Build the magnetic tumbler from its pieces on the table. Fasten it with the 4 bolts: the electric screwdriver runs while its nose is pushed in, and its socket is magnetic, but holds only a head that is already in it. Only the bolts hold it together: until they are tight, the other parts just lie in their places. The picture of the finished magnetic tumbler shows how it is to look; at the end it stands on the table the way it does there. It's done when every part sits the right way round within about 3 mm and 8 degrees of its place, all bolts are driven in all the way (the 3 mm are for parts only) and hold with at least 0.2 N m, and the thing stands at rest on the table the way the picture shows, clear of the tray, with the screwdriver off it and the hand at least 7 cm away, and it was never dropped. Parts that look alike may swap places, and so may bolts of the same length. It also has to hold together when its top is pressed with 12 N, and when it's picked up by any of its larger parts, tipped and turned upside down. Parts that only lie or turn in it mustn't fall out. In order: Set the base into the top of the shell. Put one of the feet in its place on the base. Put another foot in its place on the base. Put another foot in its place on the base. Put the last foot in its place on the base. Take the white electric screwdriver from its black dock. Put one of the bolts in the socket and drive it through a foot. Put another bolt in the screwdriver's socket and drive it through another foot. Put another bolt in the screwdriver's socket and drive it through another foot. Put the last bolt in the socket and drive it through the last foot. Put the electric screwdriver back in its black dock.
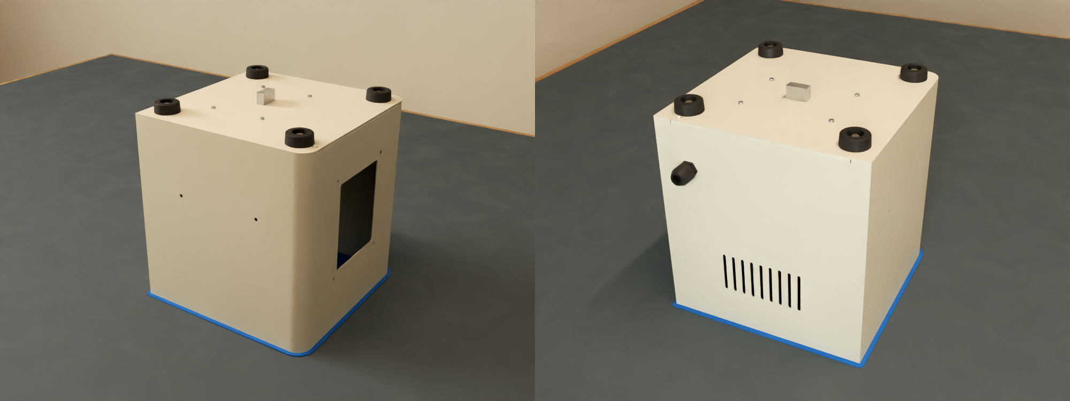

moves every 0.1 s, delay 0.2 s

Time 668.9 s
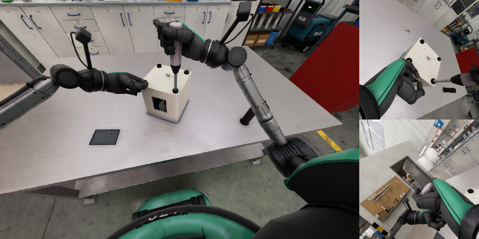C553 R484529337408495460462481590000t537565602i520536570m506535570r491530568l479528567e584584281 L475569339594534500516454413004t517467606i518439608m507456574r490460566l479461559e388557246

R501503501
R501500501
R501496501
R501493501m499508486
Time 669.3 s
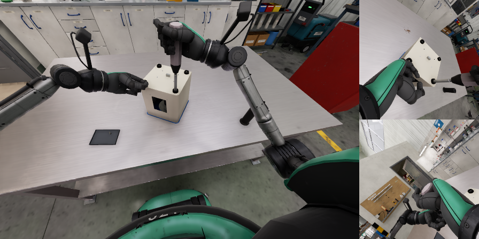C553 R484528337408495460462481590000t537565602i520536570m506535570r491530568l479528567e584584281 L475569339594534500516454413004t517467606i518439608m507456574r490460566l479461559e388557246

R501489501i501506482
R501483499t497506496r499510482
R500485498
R499488498
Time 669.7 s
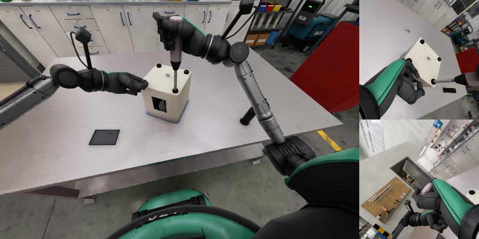C553 R485523337408494461462482591000t536565602i520536570m505535570r491530568l479528567e584582283 L475569339594534500516454413004t517467606i518439608m507456574r490460566l479461559e388557246

R499492499
R500496500
hold
hold
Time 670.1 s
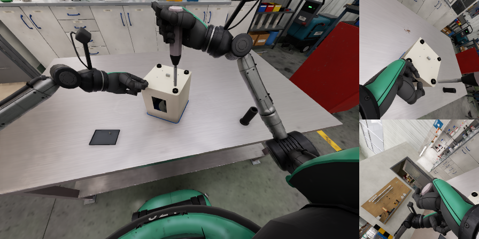C553 R484521337408494461462482591000t536565601i520536570m505535570r491530568l479528567e585581285 L475569339594534500516454413004t517467606i518439608m507456574r490460566l479461559e388557246

hold
hold
hold
hold
Rt498507497
hold
Rm500508486
hold
hold
hold
Rt497508495
hold
hold
Rt498508494
hold
hold
hold
hold
hold
hold
hold
hold
hold
Rt497507496
hold
hold
hold
hold
hold
hold
hold
hold
hold
hold
hold
hold
Rt498506496
Ri501506483
hold
hold
Rm500508485
hold
hold
hold
hold
hold
hold
hold
Rt498507496
hold
hold
hold
hold
hold
Rt498507496
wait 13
Rt497507496
hold
hold
hold
hold
Rm499508486
hold
hold
hold
hold
hold
R500498499 L499497499
R500497499 L496495499500502501500
R500495499501500500500 L489498496501505504500
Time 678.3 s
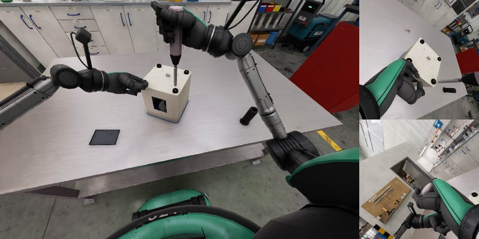C553 R484521337408494461462482591000t536565602i520536570m505535570r491530568l479528567e585581285 L475569339594534500516454413004t517467606i518439608m507456574r490460566l479461559e388556246

R499493498501499502500 L481503494501508507500
R498491496501499503500 L474510492502511510500
R496490493501499504500 L469517490504515513500
R494492488502499506500i501506482 L467522489505518515500
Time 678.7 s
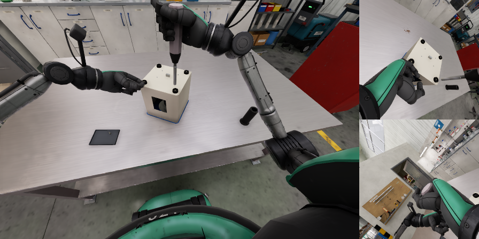C553 R484519336409492460462481590000t536565602i520536570m505535570r491530568l479528567e583581285 L469570337591541492512456411004t517467606i518439608m507456574r490460566l479461559e386555244

R491496484502499507500m500508485 L468523489506520516500
R489501481502499508500t498507495 L469525489508521517500
R488505479502499509500l499513480 L470526490510521516500
R489509478502499511500 L471528489511521515500
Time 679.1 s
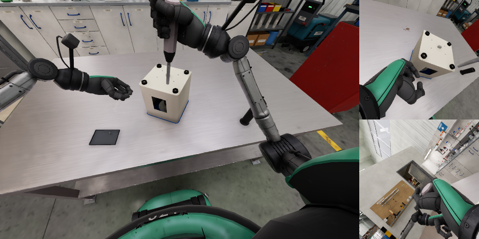C553 R481516331410484458463475590000t536565602i520536570m505535570r491530568l479528567e579586282 L454580331575561474496465407004t517467606i518439608m507456574r490460566l479461559e385554242

R489511477502498511500t498507496 L471530489512521515500
R489513478502498511500 L471531489513521514500
R489514481502498510500 L472531489514521513500
R491514484502498509500e475515470 L473532488514521511500e495499487
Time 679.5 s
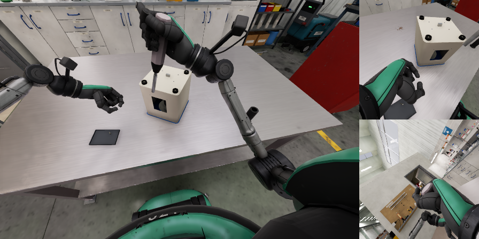C553 R476521320416469456466466588000t536565602i520536570m505535570r491530568l480528567e569596269 L439596326546582466470479407004t517467606i518439608m507456574r490460566l479461559e384555239

R493514486502498508500l498512480e482510475 L473532488515521510500
R494513489502499507500e487507480 L476533489516520509500
R495512492502499506500e489505484 L479535490515518507500
R497510495501499505500e491503488 L483532493512515505500
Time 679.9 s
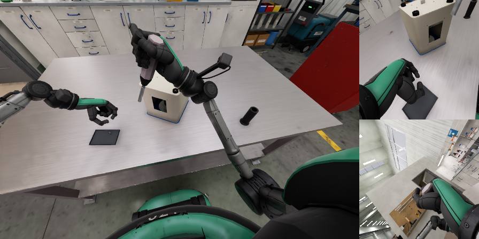C553 R473527315421459454470461587000t536565602i520536570m505535570r491530568l479528567e561601258 L427610321523594476445492417004t517467606i518439608m507456574r490460566l479461559e382555233

R499508498501499504500e494502492 L489527495509511503500
R499505499e499501498 L495519497506507502500
Re504500502 L498511499504504501500
R500500500501500500500e506499504 L500505500
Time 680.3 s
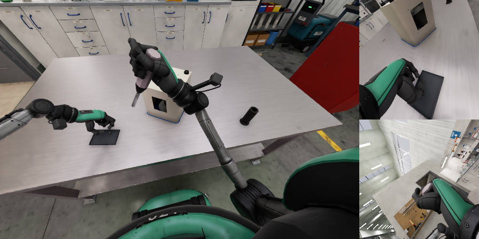C553 R473530313424455453471458586000t536565602i520536570m505535570r491530568l479528567e558602254 L421622319515598485432499427004t517467606i518439608m507456574r490460566l479461559e383558230

Re507499504 L500502500
R500500500m500508486 L500501500
hold
R500499499
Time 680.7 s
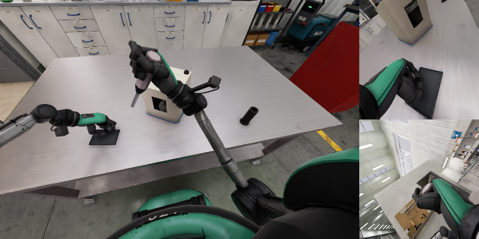C553 R472531313425455452471457586000t536565602i520536570m505535570r491530568l479528567e559601255 L421624319514598487430500428004t517467606i518439608m507456574r490460566l479461559e383558230

hold
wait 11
L501500501
L502502502500498500500
L502502502
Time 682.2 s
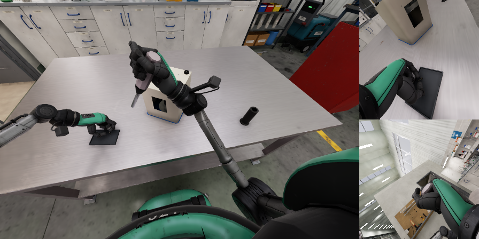C553 R472531313425455452471457586000t536565602i520536570m506535570r491530568l479528567e559601255 L421624320514598487431500428004t517467606i518439608m507456574r490460566l479461559e383559230

L501502500
L500502500
L500503500
Rt497507496 L500503499
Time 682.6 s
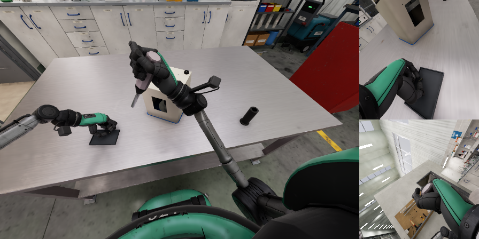C553 R472531313425455452471457586000t536565602i520536570m506535570r491530568l479528567e559601255 L421625320514598487432500427004t517467606i518439608m507456574r490460566l479461559e383559230

L500503499
L500499499
hold
hold
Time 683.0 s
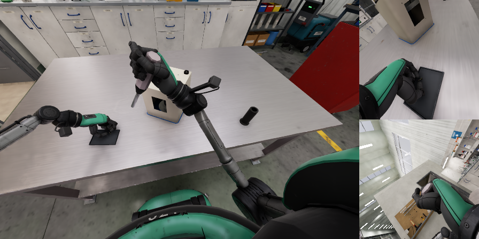C553 R472531313425455452471457586000t536565602i520536570m506535570r491530568l479528567e559601255 L421626320514598487432501427004t517467606i518440607m507456574r490460566l479461559e383559230

hold
Ri500506483
hold
Rr498510483
Rl498512480 L500500500
L500503500
L500504500
L500504499
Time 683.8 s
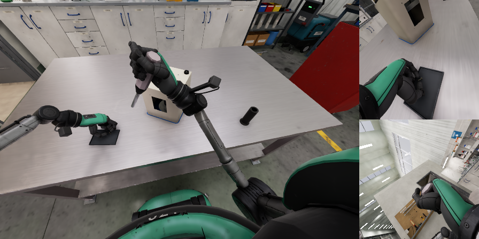C553 R472531313425455452471457586000t536565602i519536570m506535570r491530568l479528567e559601255 L421626320514598488432501427003t517467606i518440607m507456574r490460566l479461559e383559231

Ri501506482 Li499499502
Rt498507496 Li499498502
hold
Rm499508486 Li499497503
Rr499510483 Lt500497500i500501502
Lt500498499i500500501
Lt501496498i501503499m500500498r500500498l500500499
Lt501494497i501505498m500500497r500500497l500500497
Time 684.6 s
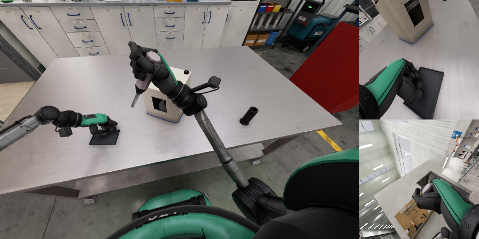C553 R472531313425455452471457586000t536565602i520536570m505535570r491530568l479528567e559601255 L422626321515598488432501427001t517465606i518441607m507456574r490460566l479461559e383560231

Lm500500497r500500497
Lt500496499i500504499m500500497r500500497l501500497
Lt500498499m500500497r500500497l501499498
Lt500498499i500503499m500500497r500500497l501499498
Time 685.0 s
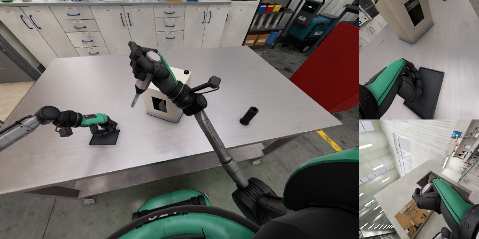C553 R472531313425455452471457586000t536565602i520536570m505535570r491530568l479528567e559601255 L422626321515598488432501427000t518459603i519445605m507456570r490460562l479461556e384560230

Rt498508495i502506483 Lt499505503i499496503m499499503r500499504l500500504
Rm500508485 Ll500501505
Li499495504
Rl499513480 Lm500500502r500500502
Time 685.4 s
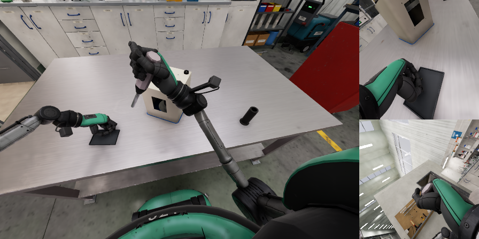C553 R472531313425455452471457586000t536565602i520536570m505535570r491530568l479528567e559601255 L421626320515598488432501427000t518462605i519444606m506456571r490460564l479461558e383560231

Lt500499500m500501503
Lt501498499i499500500m500501502
Lt500495498i500503499m500500499r500500498l500500498
Lt501494497i501505497m500500497r500500497l500500497
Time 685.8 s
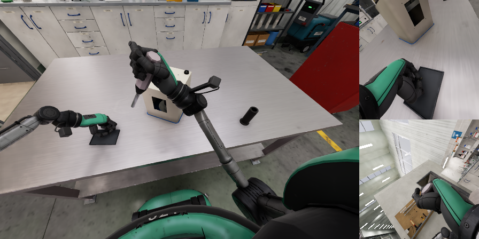C553 R472531313425455452471457586000t536565602i520536570m505535570r491530568l480528567e559601255 L421626320515598488432501427000t518462606i519444607m506457574r490460566l479461560e383560230

Ri501506482l498512480 Lt501494497m500500497
Lt500503502i500499502m500500502r500500502l500500502
Li499498503m500500502r500500502l500500502
Li499497503m500500502r500500502
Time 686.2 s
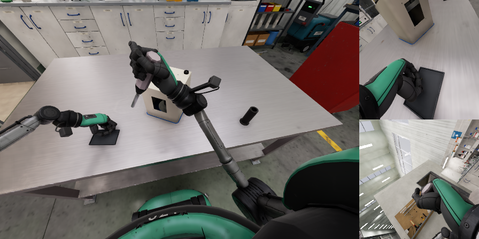C553 R472531313425455452471457586000t536565602i520536570m505535570r491530568l479528567e559601255 L421626321515598488432501427000t518459605i519445607m506457572r490460565l479461558e384560230

Lm500500502l500500501
Lt500497500i500502501
Lt500495500i500504500
hold
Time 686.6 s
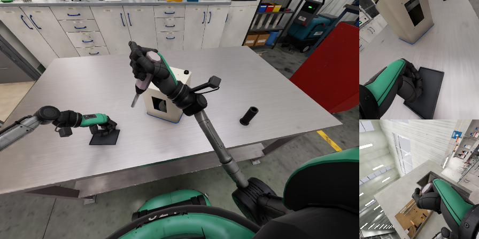C553 R472531313425455452471457586000t536565602i520536570m505535570r491530568l479528567e559601255 L422626321515598488432501427000t518460606i519445608m506457574r490460566l479461560e383560230

Lt500499499i500502499m500499499l500500499
Lt501496496i501505497m500500497r500500498l500500498
Rm500508486 Lm500500497r500500497l501500497
Lm500500497
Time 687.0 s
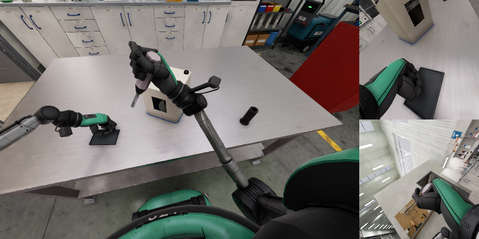C553 R472531313425455452471457586000t536565602i520536570m505535570r491530568l479528567e559601255 L422626321515598488432501427000t518459606i519446607m506457572r490460565l479461558e383560231

Lt500495497i501506497m500500497r500500497l501499497
Ri500506483r499510482 Lm500500497r500500497
L499502498m500500497l500500498
L499500498t501495498i501505497m500500497r500500497l500500498
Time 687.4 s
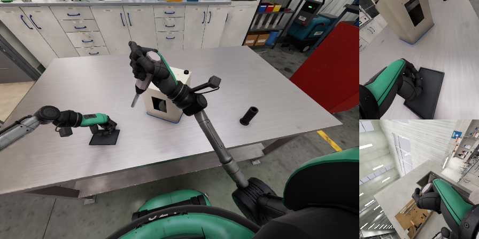C553 R472531313425455452471457586000t536565602i520537570m506535570r491530568l479528567e559601255 L422626321515598488432501427000t518459606i519446607m506457569r491460561l479460555e383560231

Rt498507495 L499497499t501496498m500500497l500500498
L500494499m500500497r500499497l500499498
L500491500i501505498m500500497l500499498
L500492500m500499498r499499498
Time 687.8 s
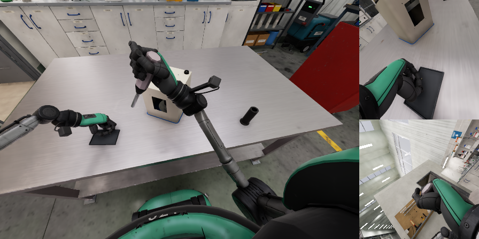C553 R472531313425455452471457586000t536566601i520537570m506535570r491530568l479528567e560601255 L422624320514598487432500427000t518459606i519446607m507456565r491459558l479460553e383559230

Ri501506482 L500494500r499499499l500499499
Lt500496498m500499499
Li501504497r500499499l500499499
Lr500498499
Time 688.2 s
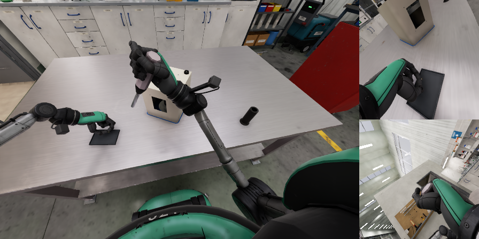C553 R472531313425455452471457586000t536566601i520536570m506535570r491530568l479528567e560601255 L421622320514598487432500427000t518459606i519447608m507455563r490458557l478459551e383558230

hold
hold
hold
Lt500497498
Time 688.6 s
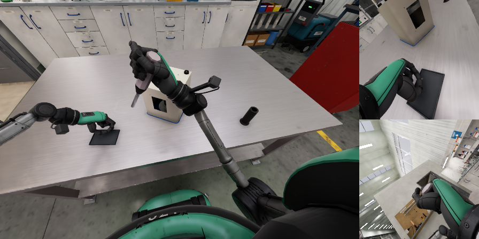C553 R472531313425455452471457586000t536565602i520536570m506535570r491530568l479528567e560601255 L422623320514598487432500427000t518459606i519447608m507455563r490457556l478458551e383558230

Rt498506496
hold
hold
Rt498506497
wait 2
L500499500499500500500t500497499
L500497500498499499500
L500493499496498497500
L501490497493497495500
L503488495491496494500
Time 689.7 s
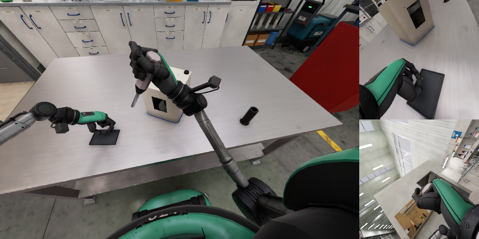C553 R472531313425455452471457586000t536565602i520536570m506535570r491530568l479528567e559601255 L422621320516597484433499426000t518459606i519447608m507455563r490457556l478458551e383558231

Rt497506496 L505488494491496493500
L505488493491496493500
L506489493491496493500
L507490493491495492500
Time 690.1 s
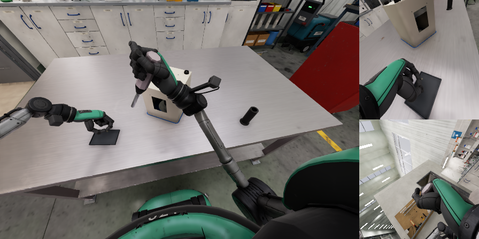C553 R472531313425455452471457586000t536565602i520536570m506535570r491530568l479528567e559601255 L423617318526593474437496423000t518459606i519447608m507455563r490457556l478458551e383557231

L507491493491495492500
L507491494491496492500
L508491496491496492500
L509491499491496491500t501497499
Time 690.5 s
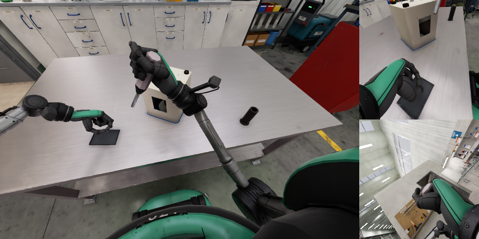C553 R472531313425455452471457586000t536565601i520536570m506535570r491530568l479528567e559601255 L427612314540584464442493419000t518459606i519447608m507455563r490457556l478458551e383557231

L509491502491496491500
Rr498510483 L509492505491496491500
R499500500e503499503 L509493507492496492500
R497501501l498512481 L508494509492496492500
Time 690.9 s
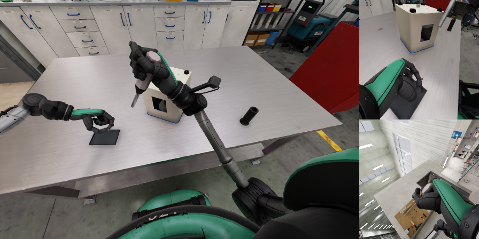C553 R472531313425455452471457586000t536565601i520536570m506535570r491530568l479528567e559601255 L431608314551574457445489417000t518459606i519447608m507455563r490457556l478458551e384559234

R494503503e501499506 L507495511492495491500
R490505504m499508486 L506496513492495491500
R486508507i502506483 L505497513493496491500
R483511508 L505498513493496491500
